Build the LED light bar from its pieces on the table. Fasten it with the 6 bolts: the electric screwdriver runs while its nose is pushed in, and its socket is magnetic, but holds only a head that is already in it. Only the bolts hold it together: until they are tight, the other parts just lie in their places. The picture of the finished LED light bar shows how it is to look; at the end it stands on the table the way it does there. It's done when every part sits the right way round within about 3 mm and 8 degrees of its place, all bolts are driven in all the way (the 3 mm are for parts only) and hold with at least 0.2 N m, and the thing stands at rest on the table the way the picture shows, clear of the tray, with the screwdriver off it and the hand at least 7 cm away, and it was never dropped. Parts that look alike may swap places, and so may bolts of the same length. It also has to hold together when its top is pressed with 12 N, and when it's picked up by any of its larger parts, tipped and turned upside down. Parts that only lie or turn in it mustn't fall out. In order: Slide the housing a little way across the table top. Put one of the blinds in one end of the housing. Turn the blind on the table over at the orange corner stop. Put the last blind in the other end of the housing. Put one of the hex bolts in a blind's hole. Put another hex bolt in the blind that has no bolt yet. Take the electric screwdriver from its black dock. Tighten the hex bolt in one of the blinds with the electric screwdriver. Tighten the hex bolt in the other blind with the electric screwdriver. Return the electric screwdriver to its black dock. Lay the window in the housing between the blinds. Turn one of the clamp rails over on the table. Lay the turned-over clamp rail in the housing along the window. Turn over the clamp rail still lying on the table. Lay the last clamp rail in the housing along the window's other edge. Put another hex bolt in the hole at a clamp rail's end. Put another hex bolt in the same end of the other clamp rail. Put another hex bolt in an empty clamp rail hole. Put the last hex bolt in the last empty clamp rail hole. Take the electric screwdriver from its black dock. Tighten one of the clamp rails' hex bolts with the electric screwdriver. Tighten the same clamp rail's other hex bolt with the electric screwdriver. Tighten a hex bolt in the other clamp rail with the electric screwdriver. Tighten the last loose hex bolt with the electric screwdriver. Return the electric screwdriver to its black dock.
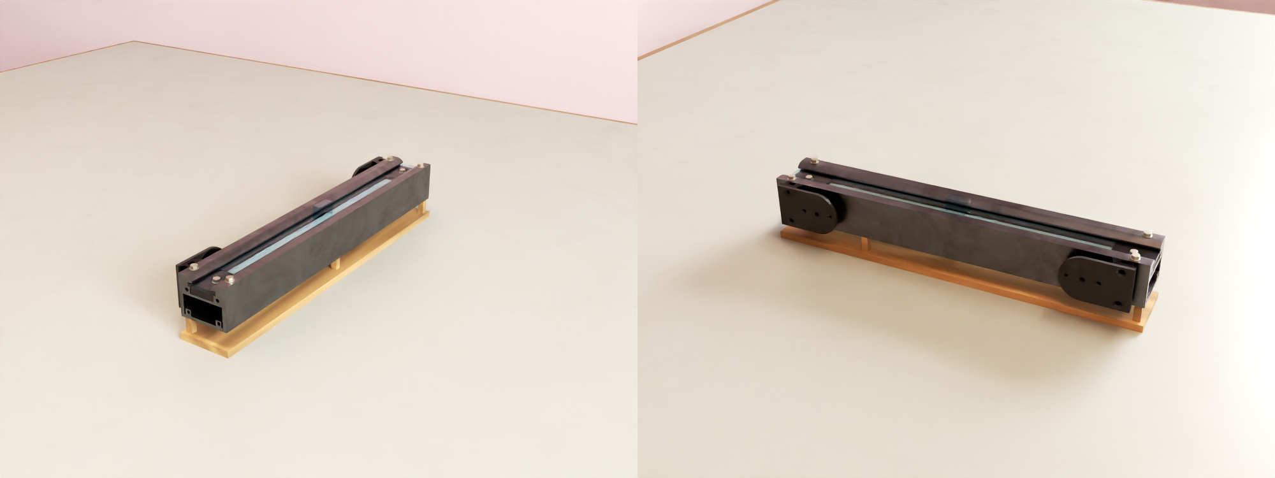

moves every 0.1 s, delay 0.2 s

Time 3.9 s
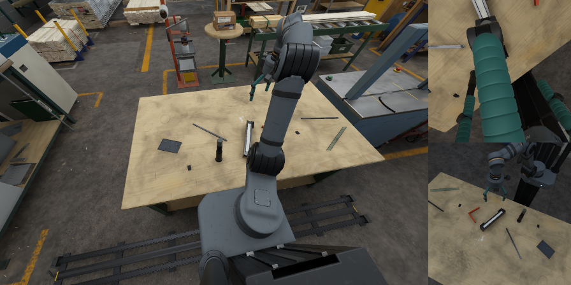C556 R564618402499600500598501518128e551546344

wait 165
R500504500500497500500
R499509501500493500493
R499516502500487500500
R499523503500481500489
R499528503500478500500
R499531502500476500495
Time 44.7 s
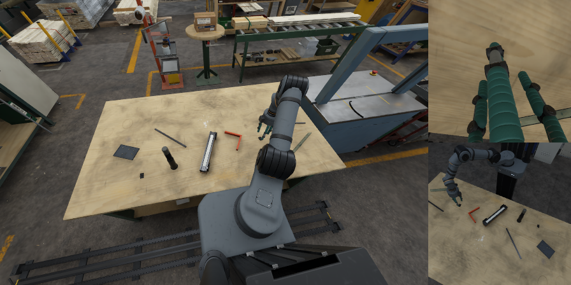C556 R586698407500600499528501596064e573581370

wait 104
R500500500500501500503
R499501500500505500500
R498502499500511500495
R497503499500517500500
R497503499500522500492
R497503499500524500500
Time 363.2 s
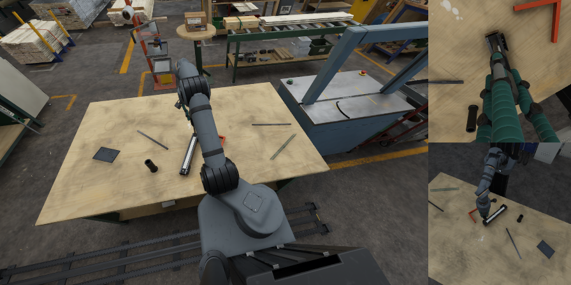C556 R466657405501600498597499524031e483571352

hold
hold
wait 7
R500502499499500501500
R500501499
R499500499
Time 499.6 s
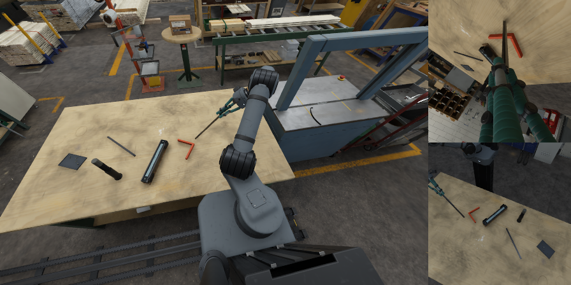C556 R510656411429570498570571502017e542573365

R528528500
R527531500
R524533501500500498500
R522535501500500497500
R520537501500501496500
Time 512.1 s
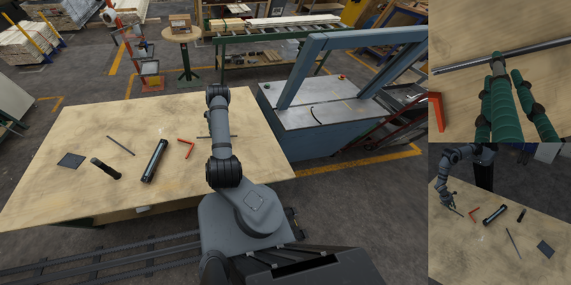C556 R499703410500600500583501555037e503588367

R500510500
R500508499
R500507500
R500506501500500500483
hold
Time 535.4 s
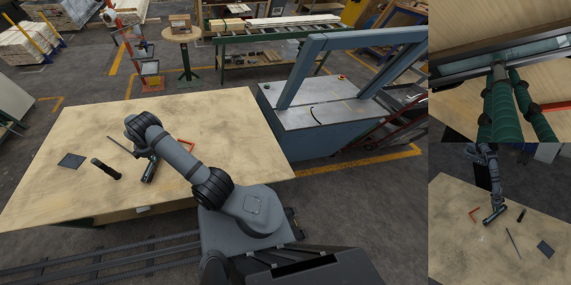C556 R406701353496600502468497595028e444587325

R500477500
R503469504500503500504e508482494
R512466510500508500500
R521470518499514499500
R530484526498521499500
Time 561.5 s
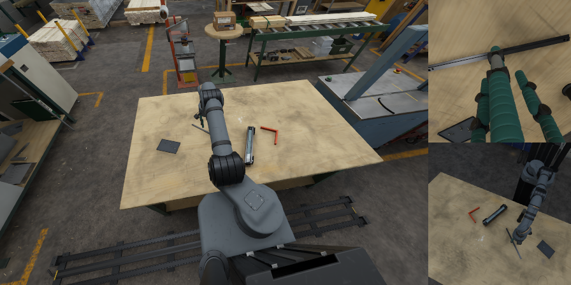C556 R488695421500600499600500498053e497595369

R532506479500485500500
R537506476500483500494
R539506475499482500500
R540507475499482500496
R536510478499484500500
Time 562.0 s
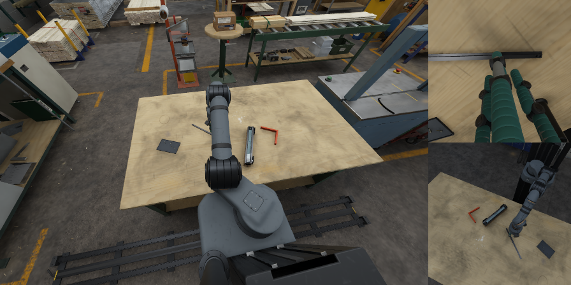C556 R503698412500600500598500521032e504587366

R530515482500488500500e518503496
R519517489500492499500
R507517496
R500515500
R499511501
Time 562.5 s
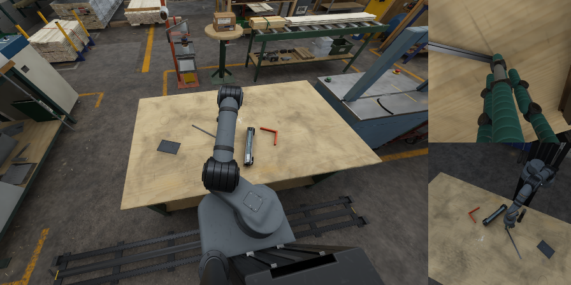C556 R520706402499600500589501546028e515588364

R499505500
hold
R500500500
hold
hold
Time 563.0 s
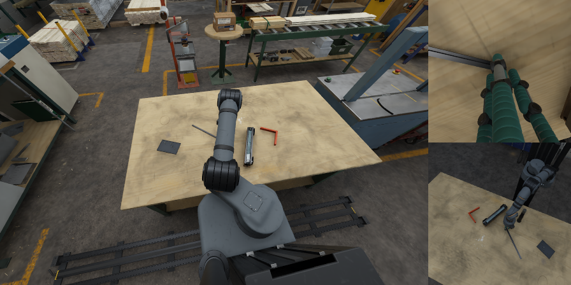C556 R520711402500600500589500546028e515592365

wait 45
R499501500
R499503500
R500504500
R500504500
R500503500
R500502500
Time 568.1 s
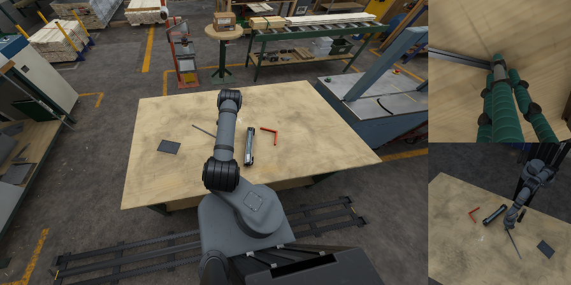C556 R520712402500600500589500546028e514592365

R500502500
R500502500499500501500
R500502500
hold
R500501500
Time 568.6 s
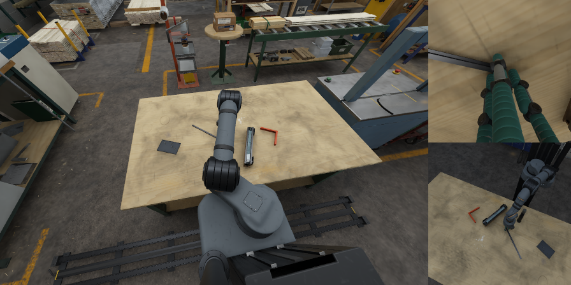C556 R519714402499600499589501546028e515594366

hold
R500501500
R500502500500500500487
hold
R500500500
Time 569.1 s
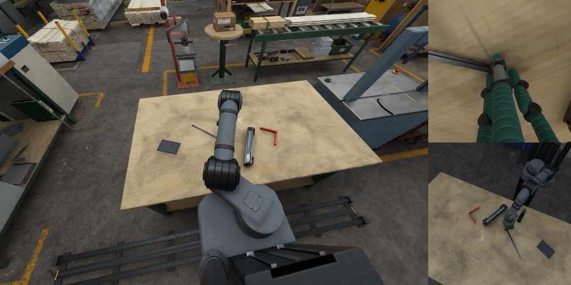C556 R520714402499600499589501546028e515594366

hold
hold
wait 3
R500500500500500500496
hold
hold
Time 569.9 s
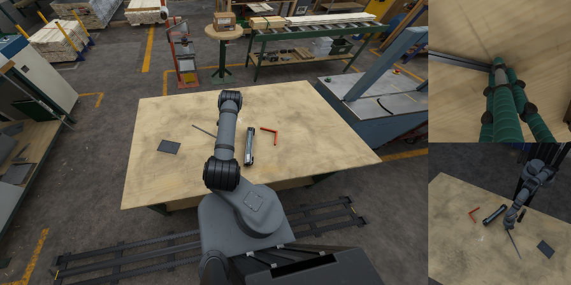C556 R520714402499600499589501546017e515594366

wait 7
R500498500
R500490500
R500480500500500499500
R504468497498500497500
R508459494497500495500
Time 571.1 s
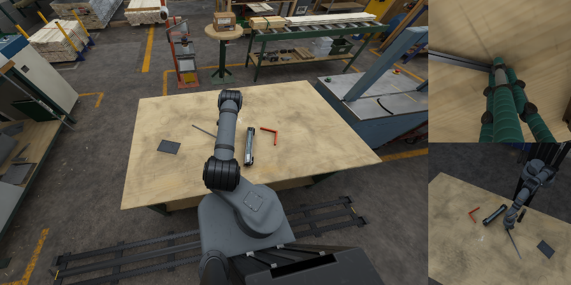C556 R520713402499600499589501546017e515593365

R513454492495501494500
R515452491494501492500
R515451492494500492500
R514451492494500491500
R515450492493500491500
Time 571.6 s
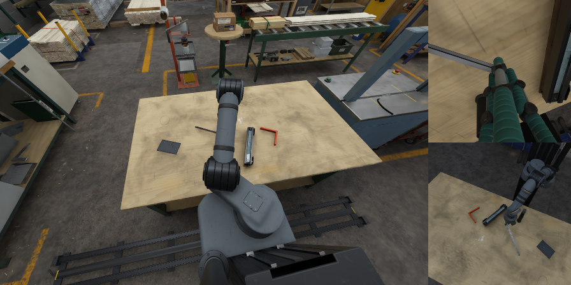C556 R524690399509599494589495546017e513577360

R515449492493500490500
R514450491493501490500
R513449491493501489500
R513449491492500489500
R514450491492500489500e495493498
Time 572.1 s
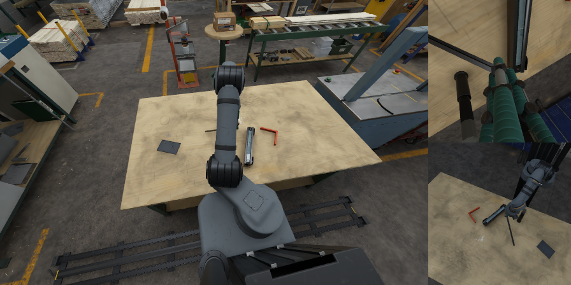C556 R532663394525596484587485547017e511563355

R513453491493498489500
R507459491494494490500
R495477493498485494500
R484493495501478497500
R478500495502475497500
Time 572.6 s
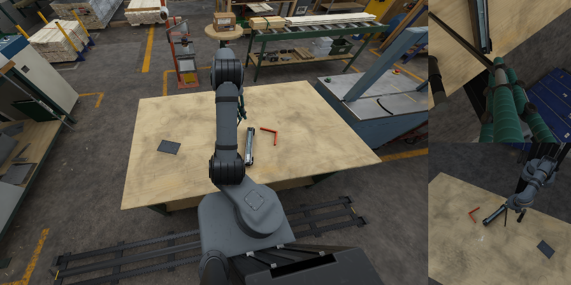C556 R538638390543587475581475553017e508557351

R478501495502475497500
R479501496501475496500
R480500497500475495500
R479500496500476493500
R478500496500476492500
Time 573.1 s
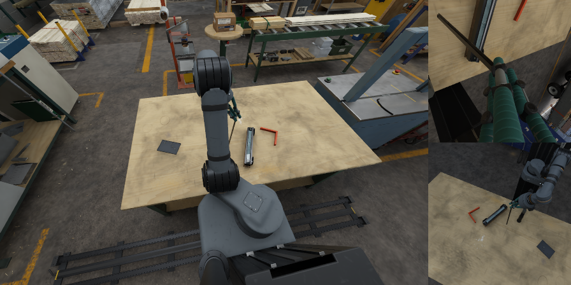C556 R528637387554584500548469582017e497549334

R478500496500477490500
R480500497500480490500
R485500498499485492500
R490500499499490494500
R495500500499495497500
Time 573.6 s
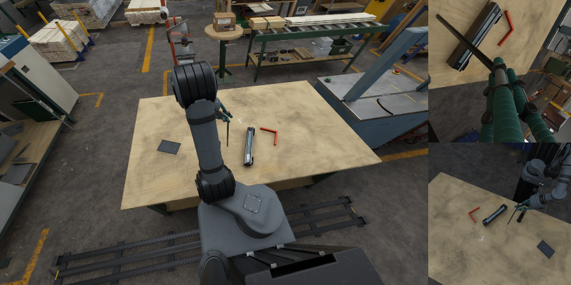C556 R517637385562574527503464593017e487546321

R499500500
hold
hold
hold
hold
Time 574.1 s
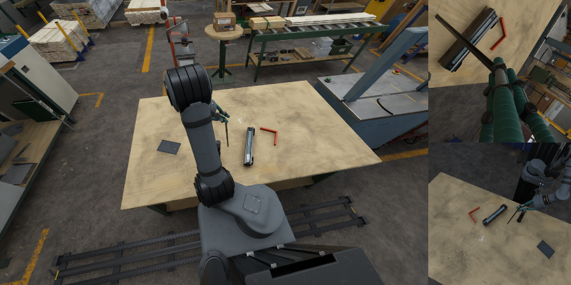C556 R514637385563571532492466594017e485546319

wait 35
R500502500
R500506500
R500509499
R499510499
R495509497
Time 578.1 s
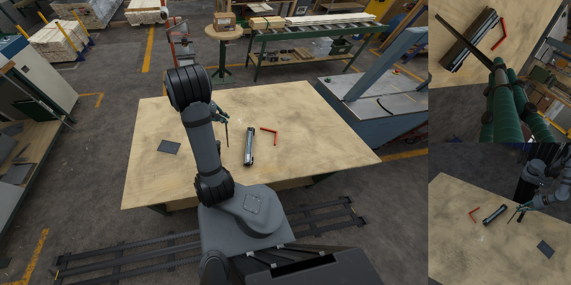C556 R515638385563571531492466594017e485547320

R488507494
R481506490
R479507489
R479508489500500500500
R476509488
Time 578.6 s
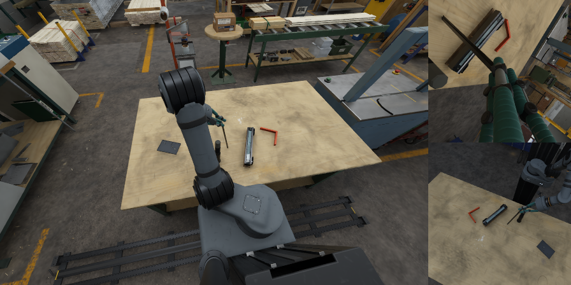C556 R509642382563571532492465593017e481548321

R473510486
R471512485
R471513485
R472515485
R473517485
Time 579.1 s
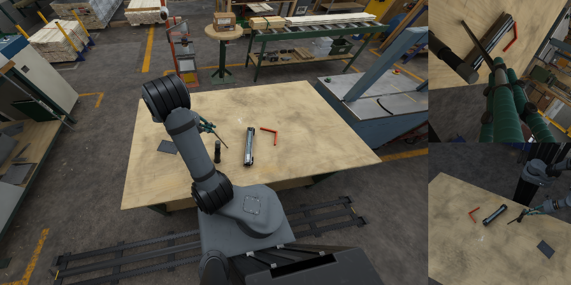C556 R495647374563570532492465593017e472552318

R473518486e480515493
R473519487
R475521487
R477524488
R477525488
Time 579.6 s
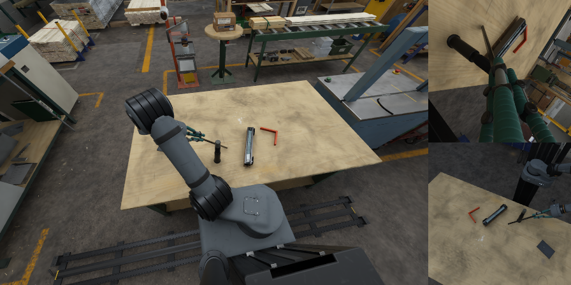C556 R480656367564570532492465593017e461559315

R478527488
R478531488499499502500
R479534489499499503500
R481537490499500504500
R482539492498500505500
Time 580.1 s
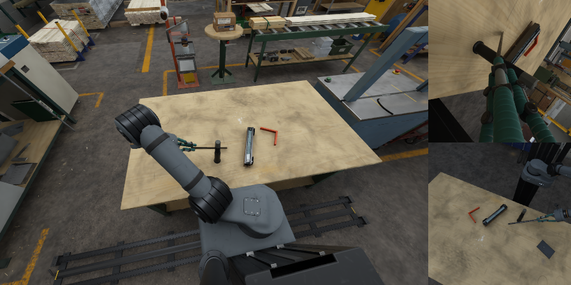C556 R468672360563571532492465593017e449570314

R484540493497500506500
R487540494497500506500
R490541495497500506500
R492538497497499506500
R494532499498499506500
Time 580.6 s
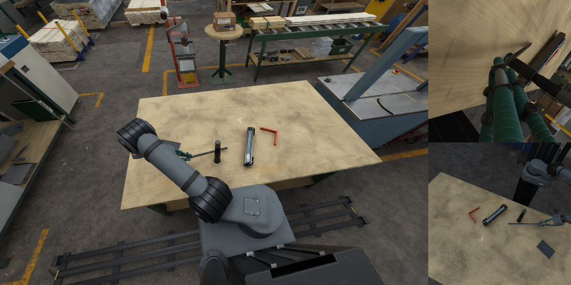C556 R459693355558576529495468595017e441585315

R496525499498500505500
R498519499498500504500
R498516500498500503500
R499514499499500503500
R500512499499500502514
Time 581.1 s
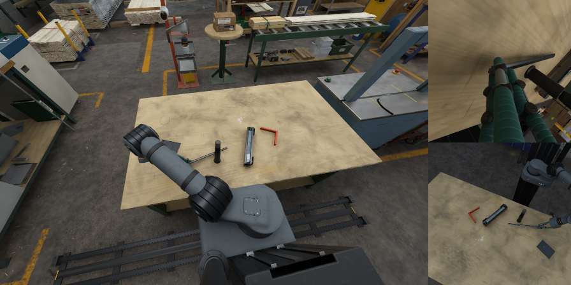C556 R457708354552581526497471596017e440595318

R500506499499500501510
hold
hold
R500500500
hold
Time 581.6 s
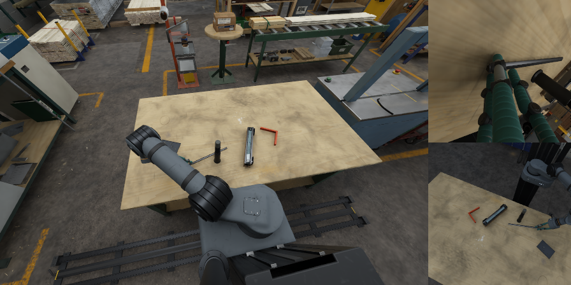C556 R457712354550583525497473596027e440598320

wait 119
R499495499
R498487498500500500504
R501479499500502503500e508478496
R506473503500505508500
R516477508499509513500
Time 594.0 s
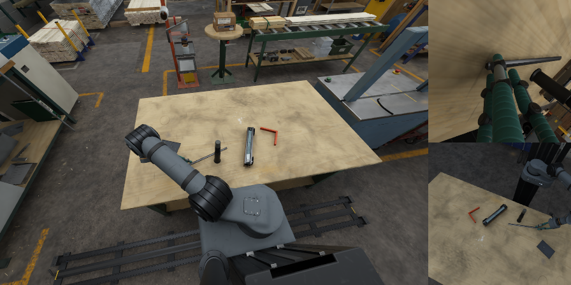C556 R456709354550583525497473596030e440595319

R525488513498513517500
R531497515497516518500
R532500514496516519505
R533500514494516519500
R532499514493516519506
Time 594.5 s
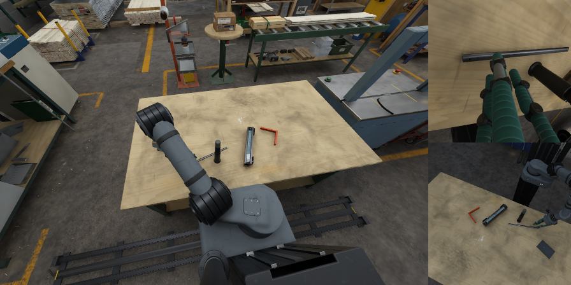C556 R465700358531594516522477595031e457577327

R526502514494514515500
R518508510496509509500
R511511504497506506500
R508512502497505506500
R508515503
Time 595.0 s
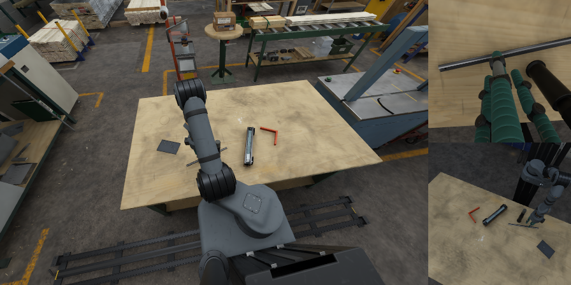C556 R480701365505600502550495587037e480571347

R506519502
R500517498
R499511498
R500505499
R501502500
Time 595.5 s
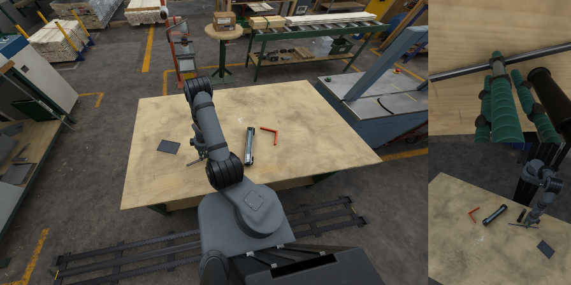C556 R483709367500600499554500584037e485577359

hold
hold
hold
hold
hold
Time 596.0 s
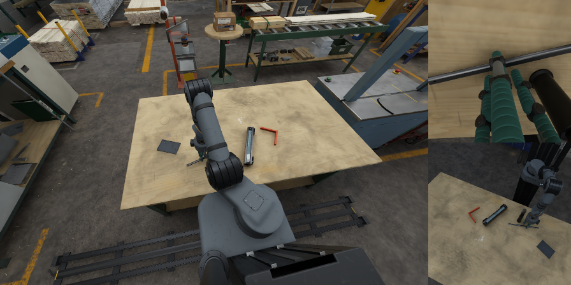C556 R483711367500600500554500584037e485578360

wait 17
R500501500
R501503500
R501505500e499504505
R501505500
R501505501
hold
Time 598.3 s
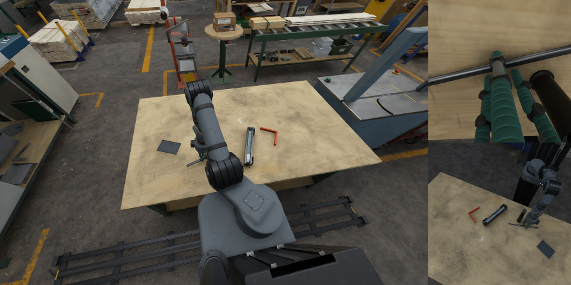C556 R483713366500600499554500584037e485580360

hold
R500500500500500500483
hold
hold
hold
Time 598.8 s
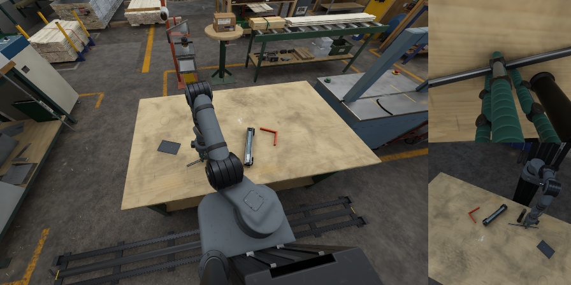C556 R483715367500600500554500584031e485582361

R500500500500500500496
hold
hold
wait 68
R500494500
R500485499
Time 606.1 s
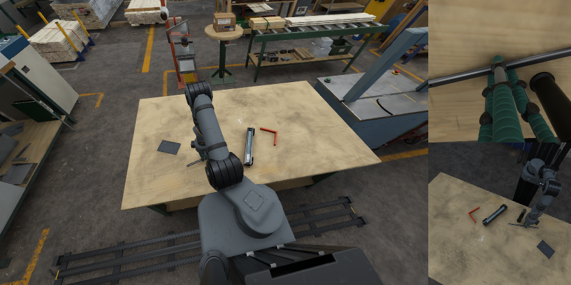C556 R483715367500600499554500584022e485582361

R500472500
R500460501500501500500
R503459508500508500500
R508467518500517500500
R511478525499523499500
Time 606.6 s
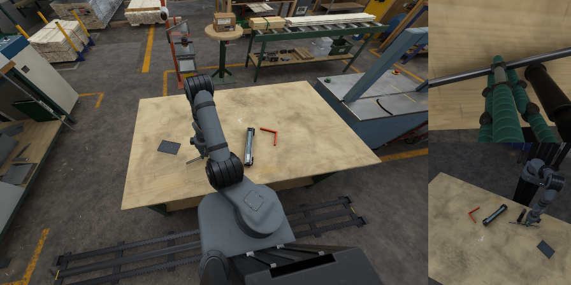C556 R483703367500600500554500584022e487571356

R511489527499525499500
R511495528500526499500
R511497527501526499500
R512498527502526500500
R512499527502526500500
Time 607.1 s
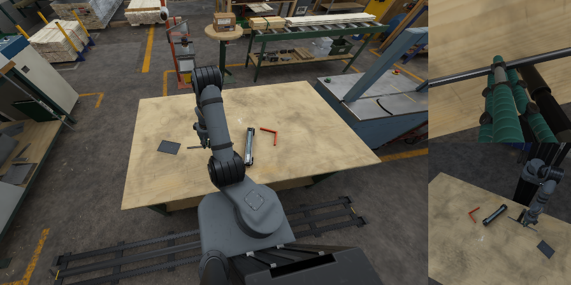C556 R487693377501600499580500560022e494565355

R511498527501526499500
R510498527501526499500
R511498526501525500500
R511498527502525500500
R511498527501526500500
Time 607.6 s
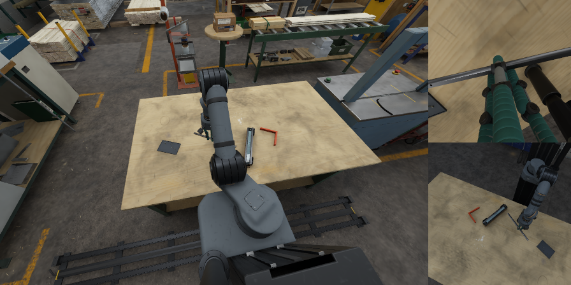C556 R494692394502600499600498508022e499570361

R511498526501526499500
R511497527501525499500
R511497528502526499500
R512498528502526500500
R512499527502525500500
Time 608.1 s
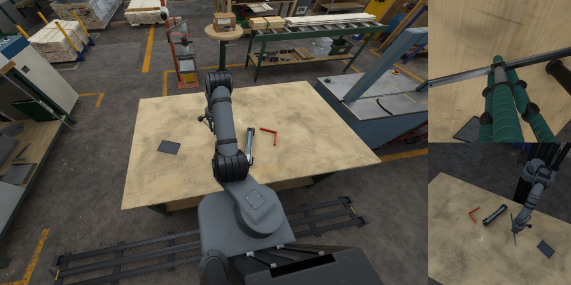C556 R500690408503600499592497460022e504576366

R513499526502526500500
R514498525502526499500
R520498520501525500500
R528498513501525500500
R537498501502521500500
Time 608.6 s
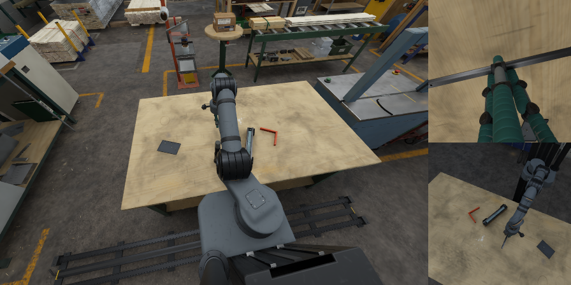C556 R507689423503600499561498421022e509585372

R541499486501513500500
R542500475500506499500
R541500470500502499500e519483486
R541500468
R540500467
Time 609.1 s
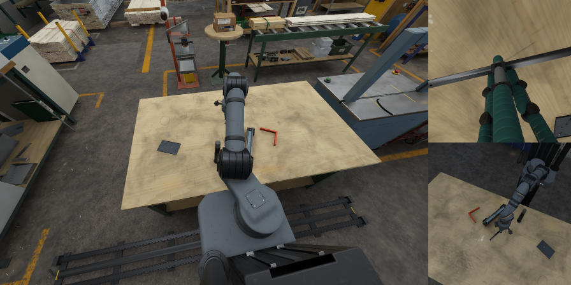C556 R526689421503600500533499406022e521582372

R541500467
R541500467
R535508472
R524520480
R513526488
